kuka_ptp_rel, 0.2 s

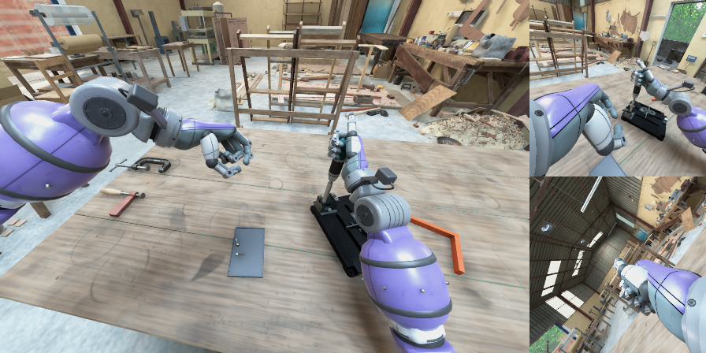R joints 45 12 -14 113 23 -23 85, 601 -52 300, 49 86 15, 85 -51 14, 0, tips 54 100 78, 22 35 61, 5 32 59, -11 29 55. L joints 77 62 -33 126 91 -63 47, 443 104 287, -20 -61 -76, -94 33 -2, 5, tips 18 -33 106, 18 -62 108, 6 -43 74, -10 -40 66. Torso joints 391. Base. Head 10 42. Camera 182 15 516, 73 13 -67, 18 -98 0

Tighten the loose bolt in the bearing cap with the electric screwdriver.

R: PTP_REL {A1 -0.18, A2 0.09, A3 -0.10, A4 -0.29, A5 0.10, A6 0.49, A7 -0.12}
L: GRIP(5.1)
